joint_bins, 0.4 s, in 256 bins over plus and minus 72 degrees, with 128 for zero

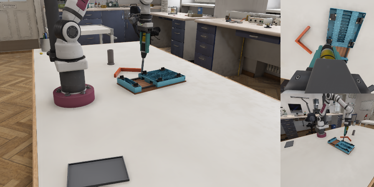R joints -20 29 97 -16 64 -11, 388 145 917, -1 2 -100, 22 -97 -2, 33. Camera -106 -1009 1186, 35 86 -38, 93 -38 0

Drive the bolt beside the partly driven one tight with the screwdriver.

129 137 115 123 144 122 3
